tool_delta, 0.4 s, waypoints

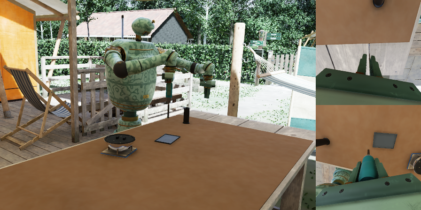R 75 272 1689, 1 100 0, -14 0 -99, 37. L 360 353 2065, 0 100 0, -61 0 79, 12. Base. Camera 522, 1 20 98, 100 -3 0

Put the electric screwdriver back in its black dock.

R553358469499500531490 L499500500 B500500500
